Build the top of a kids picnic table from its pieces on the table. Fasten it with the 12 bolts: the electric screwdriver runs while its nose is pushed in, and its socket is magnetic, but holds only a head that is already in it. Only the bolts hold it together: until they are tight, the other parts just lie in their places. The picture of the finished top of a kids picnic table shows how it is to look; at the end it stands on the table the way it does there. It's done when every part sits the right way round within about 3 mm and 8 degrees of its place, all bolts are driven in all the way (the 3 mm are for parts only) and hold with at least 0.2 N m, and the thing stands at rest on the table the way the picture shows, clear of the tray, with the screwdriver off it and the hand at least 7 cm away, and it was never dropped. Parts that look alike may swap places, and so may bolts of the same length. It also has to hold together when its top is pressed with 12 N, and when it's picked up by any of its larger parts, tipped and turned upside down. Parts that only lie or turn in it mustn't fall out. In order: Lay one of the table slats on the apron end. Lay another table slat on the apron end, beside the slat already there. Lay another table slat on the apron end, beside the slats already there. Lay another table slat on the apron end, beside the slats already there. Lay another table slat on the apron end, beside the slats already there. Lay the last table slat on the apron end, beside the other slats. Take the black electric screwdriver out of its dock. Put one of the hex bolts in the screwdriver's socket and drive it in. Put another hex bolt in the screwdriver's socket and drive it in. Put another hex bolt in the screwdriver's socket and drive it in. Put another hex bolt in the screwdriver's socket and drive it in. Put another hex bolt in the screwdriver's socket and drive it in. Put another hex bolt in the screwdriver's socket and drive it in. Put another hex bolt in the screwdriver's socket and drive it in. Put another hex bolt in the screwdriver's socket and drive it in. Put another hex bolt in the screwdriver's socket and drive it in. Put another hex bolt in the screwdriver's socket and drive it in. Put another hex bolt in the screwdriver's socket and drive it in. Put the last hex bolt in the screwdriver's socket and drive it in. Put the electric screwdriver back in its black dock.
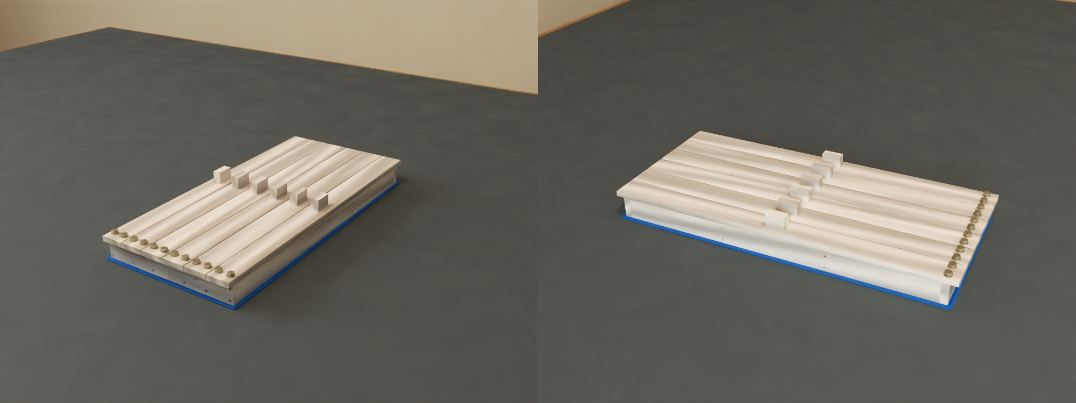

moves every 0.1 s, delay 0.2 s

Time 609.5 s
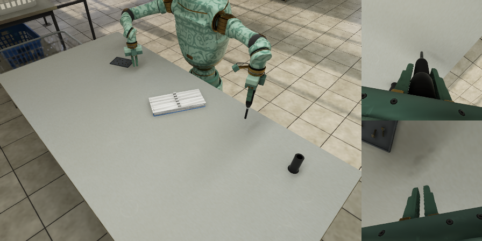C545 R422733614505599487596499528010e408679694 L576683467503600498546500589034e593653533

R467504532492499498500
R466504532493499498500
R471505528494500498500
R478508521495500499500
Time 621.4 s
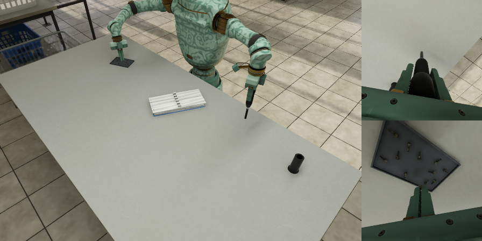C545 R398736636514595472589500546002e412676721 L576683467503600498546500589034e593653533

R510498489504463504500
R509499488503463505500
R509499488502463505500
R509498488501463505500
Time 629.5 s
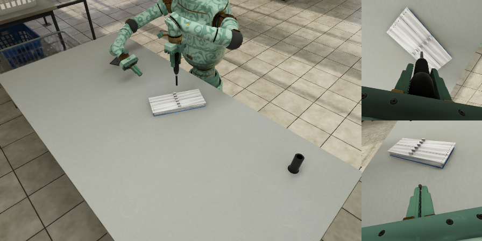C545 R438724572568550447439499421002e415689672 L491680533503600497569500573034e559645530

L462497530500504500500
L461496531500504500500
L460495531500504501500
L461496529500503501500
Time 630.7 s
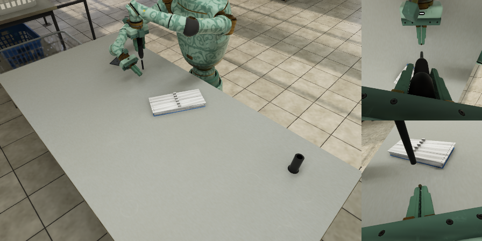C545 R438724572568550447439499421002e415689672 L441679570503600497579499561034e510640555

L499503500
hold
hold
hold
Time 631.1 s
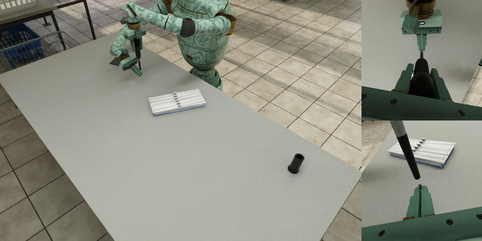C545 R438724572568550447439499421002e414690672 L438681573502600497579500561034e507643558

L501499500
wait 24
L501500501
L501502501
L502504501
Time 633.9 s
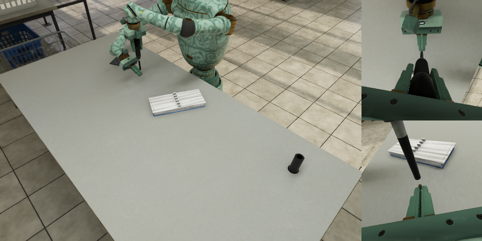C545 R438724572568550447439499421002e415690672 L438681573502600497579500561034e507643558

L502505501
L502506501
L501505501
L501504500
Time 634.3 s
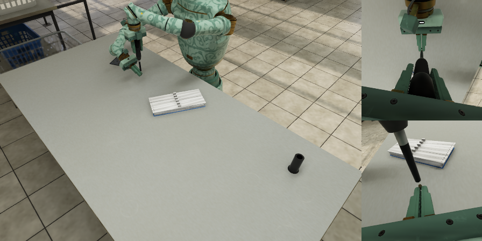C545 R438724572568550447439499421002e415690672 L438683573502600497579500561034e507644557

L500503500
L500502500
L501500501
L501500501
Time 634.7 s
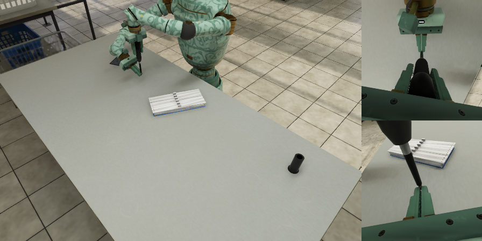C545 R438724572568550447439499421002e415690672 L438686573502600497579500561034e507646556

L501500501
hold
L501500501
L501500500
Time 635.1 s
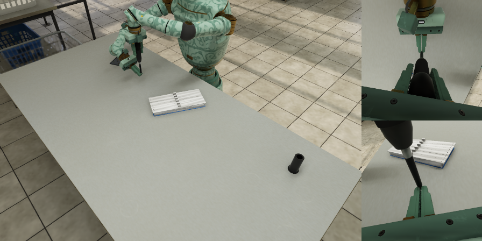C545 R438724572568550447439499421002e415690672 L438687573502600497579500561034e507647556

hold
hold
hold
hold
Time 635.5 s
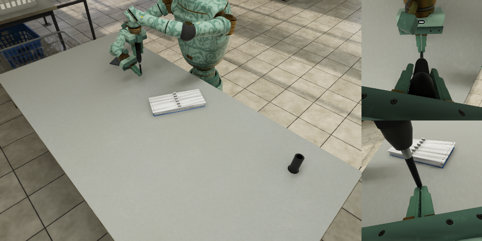C545 R438724572568550447439499421002e415690672 L438687573502600497579500561034e507647556

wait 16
L501499501500499500500
L501499501500496500500
L501499501500493500500
L501499501500493500500
L501499500500493500500
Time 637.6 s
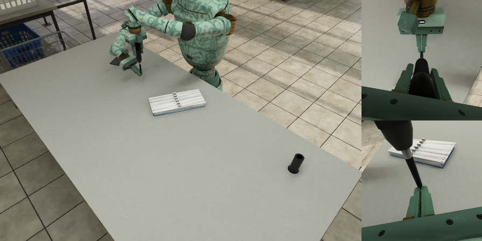C545 R438724572568550447439499421002e415690672 L438687573502600497577500564034e507646556

L501499500500493500500
L501500500500493500500
L501499501500493500500
L501499501500493500500
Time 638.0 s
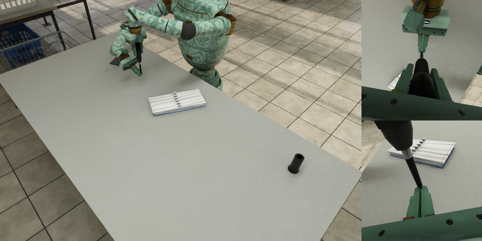C545 R438724572568550447439499421002e415690672 L438687573502600497570500571034e507646556

L500499501500493500500
L500499500500495500500
hold
hold
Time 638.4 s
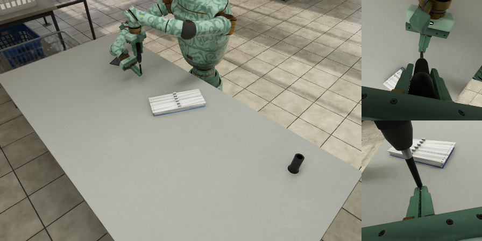C545 R438724572568550447439499421002e415690672 L438687573503600497563500578034e508645556

L501499501
hold
hold
hold
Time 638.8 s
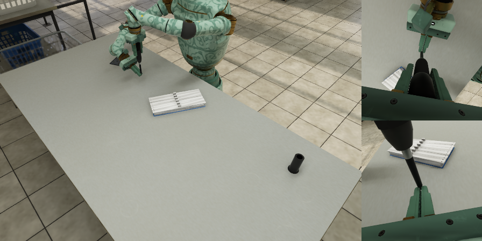C545 R438724572568550447439499421002e415690672 L438687573503600497561501579034e508644556

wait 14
L501499500500498500500
L501499500500495500500
L501499500500493500500
L501499501500493500500
L501499501500493500500
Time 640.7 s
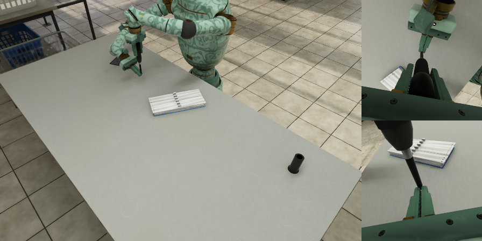C545 R438724572568550447439499421002e415690672 L438687573503600498557500582034e508644556

L501499501500493500500
L501499500500493500500
L500499500500493500500
L500498500500493500500
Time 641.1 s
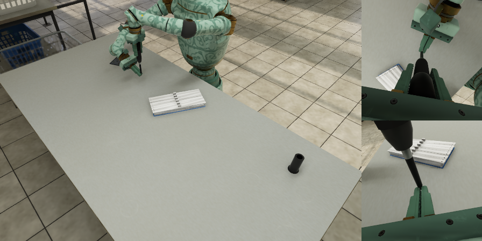C545 R438724572568550447439499421002e415690672 L438687573503600498548501587034e508643556

L500498501500493500500
L501498501500495500500
hold
hold
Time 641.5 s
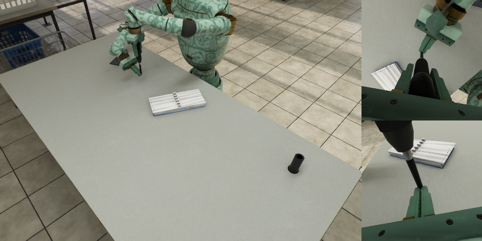C545 R438724572568550447439499421002e415690672 L438687573503600498539500592034e508642556

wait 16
L500499501
hold
hold
hold
